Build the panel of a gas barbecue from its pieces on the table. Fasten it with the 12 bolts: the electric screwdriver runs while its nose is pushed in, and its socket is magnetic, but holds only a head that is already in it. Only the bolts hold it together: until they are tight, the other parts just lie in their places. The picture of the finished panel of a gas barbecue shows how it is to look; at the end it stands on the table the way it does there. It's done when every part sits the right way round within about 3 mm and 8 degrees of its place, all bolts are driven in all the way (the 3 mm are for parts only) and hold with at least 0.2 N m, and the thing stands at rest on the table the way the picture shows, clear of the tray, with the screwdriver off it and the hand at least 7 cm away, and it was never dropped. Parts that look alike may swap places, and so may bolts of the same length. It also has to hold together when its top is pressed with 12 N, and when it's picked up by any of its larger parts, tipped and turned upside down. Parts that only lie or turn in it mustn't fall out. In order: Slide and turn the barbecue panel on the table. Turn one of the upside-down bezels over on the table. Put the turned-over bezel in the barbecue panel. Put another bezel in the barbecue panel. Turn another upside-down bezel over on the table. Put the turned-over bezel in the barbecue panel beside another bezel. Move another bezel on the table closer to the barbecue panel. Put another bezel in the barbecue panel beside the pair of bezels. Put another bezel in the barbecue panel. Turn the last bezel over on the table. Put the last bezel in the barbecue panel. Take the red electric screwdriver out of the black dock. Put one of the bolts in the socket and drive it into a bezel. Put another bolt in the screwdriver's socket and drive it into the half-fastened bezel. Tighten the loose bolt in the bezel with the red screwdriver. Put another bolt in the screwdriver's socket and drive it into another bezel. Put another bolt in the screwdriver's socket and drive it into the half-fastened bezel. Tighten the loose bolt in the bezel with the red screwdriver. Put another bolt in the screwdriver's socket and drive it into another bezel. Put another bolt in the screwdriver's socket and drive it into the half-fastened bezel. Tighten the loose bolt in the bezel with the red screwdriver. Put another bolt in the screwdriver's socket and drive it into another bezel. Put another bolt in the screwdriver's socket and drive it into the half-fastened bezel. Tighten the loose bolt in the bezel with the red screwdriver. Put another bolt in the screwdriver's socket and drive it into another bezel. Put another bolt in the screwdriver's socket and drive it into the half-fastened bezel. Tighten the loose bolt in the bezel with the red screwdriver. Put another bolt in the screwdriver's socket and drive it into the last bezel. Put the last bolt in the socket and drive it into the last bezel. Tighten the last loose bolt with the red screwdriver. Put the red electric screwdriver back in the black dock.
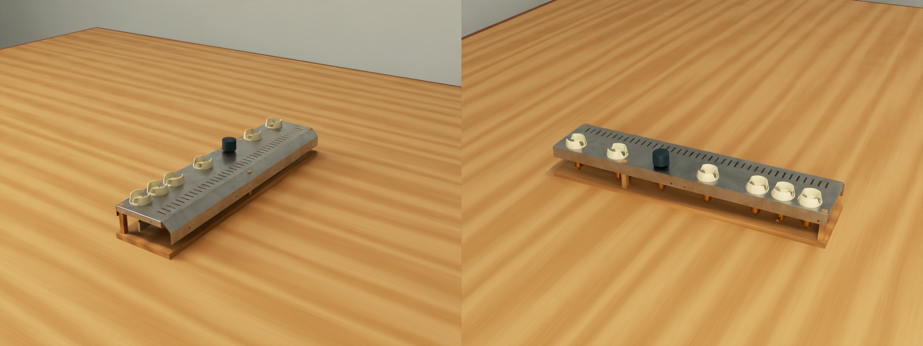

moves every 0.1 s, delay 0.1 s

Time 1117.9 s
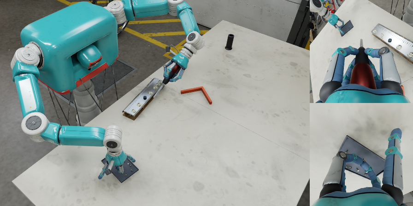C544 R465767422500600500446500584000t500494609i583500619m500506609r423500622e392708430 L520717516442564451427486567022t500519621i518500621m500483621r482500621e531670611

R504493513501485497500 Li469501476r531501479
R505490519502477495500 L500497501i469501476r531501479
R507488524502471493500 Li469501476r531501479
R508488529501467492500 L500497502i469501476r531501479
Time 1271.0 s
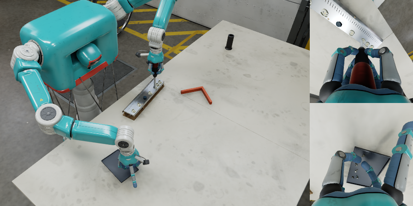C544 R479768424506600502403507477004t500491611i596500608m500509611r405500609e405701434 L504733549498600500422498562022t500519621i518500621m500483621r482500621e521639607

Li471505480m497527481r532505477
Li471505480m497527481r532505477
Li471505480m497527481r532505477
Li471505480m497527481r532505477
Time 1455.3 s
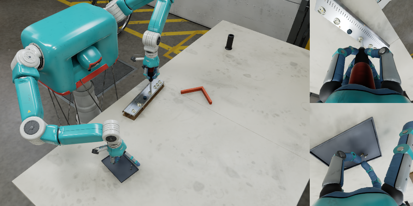C544 R465767437506599512544486589004t500491611i597500608m500509611r404500608e389714430 L499733540498600498422500562022t500519621i518500622m500483621r482500621e517637596

Lt501479487i468502477m504528481r531502477
Lt501479487i468502477m504528481r531502478
Lt501479487i468502477m504528481r531502478
L500502500t501479487i468502477m504528481r531502478
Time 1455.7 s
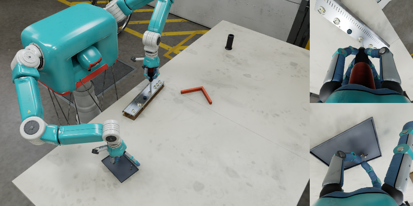C544 R465767437506599512544486589004t500491611i597500608m500509611r404500608e389714430 L499734540498600498422500562022t500519621i518500622m500483621r482500621e517637596

Lt501479487i468502477m504528481r531502478
Lt501479487i468502477m504528481r531502478
Lt501479487i468502477m504528481r531502478
Lt501479487i468502477m504528481r531502478
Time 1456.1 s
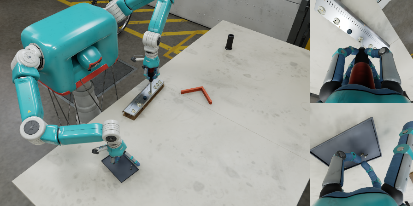C544 R465767437506599512544486589004t500491611i597500608m500509611r404500608e389714430 L499734540498600498422499562022t500519621i518500622m500483621r482500621e517637596

L499502501t501479487i468502477m504528481r531502478
Lt501479487i468502477m504528481r531502478
Lt501479487i468502477m504528481r531502478
Lt501479487i468502477m504528481r531502478
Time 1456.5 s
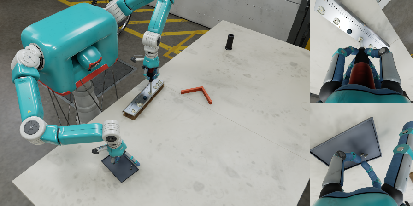C544 R465767437506599512544486589004t500491611i597500608m500509611r404500608e389714430 L499734540498600498422499562022t500519621i518500622m500483621r482500621e517637596

Lt501479487i468502477m504528481r531502478
L499502501t501479487i468502477m504528481r531502478
Lt501479487i468502477m504528481r531502478
L500502501t501479487i468502477m504528481r531502478
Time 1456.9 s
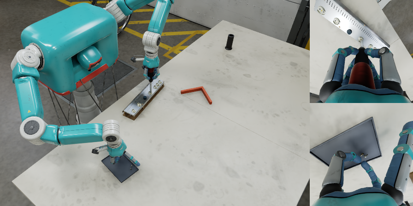C544 R465767437506599512544486589004t500491611i597500608m500509611r404500608e389714430 L499734540498600498422500562022t500519621i518500622m500483621r482500621e517637596

Lt501479487i468502477m504528481r531502478
Lt501479487i468502477m504528481r531502478
Lt501479487i468502477m504528481r531502478
Lt501478487i468502477m504528481r531502477
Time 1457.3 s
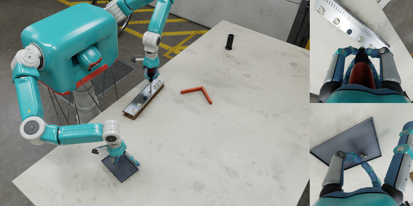C544 R465767437506599512544486589004t500491611i597500608m500509611r404500608e389714430 L499734540498600498422500562022t500519621i518500622m500483621r482500621e517637596

Lt501478487i468502477m504528481r531502478
Lt501478487i468502477m504528481r531502478
Lt501478487i468502477m504528481r531502478
Lt501478487i468502477m504528481r531502478
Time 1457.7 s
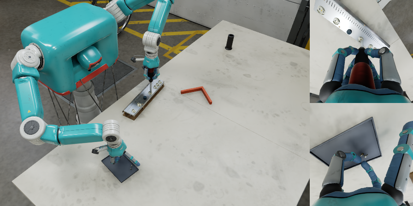C544 R465767437506599512544486589004t500491611i597500608m500509611r404500608e389714430 L499734540498600498422500562022t500519621i518500622m500483621r482500621e517637596

Lt501478487i468502477m504528481r531502478
Lt501478487i468502477m504528481r531502478
Lt501478487i468502477m504528481r531502478
Lt501478487i468502477m504528481r531502477
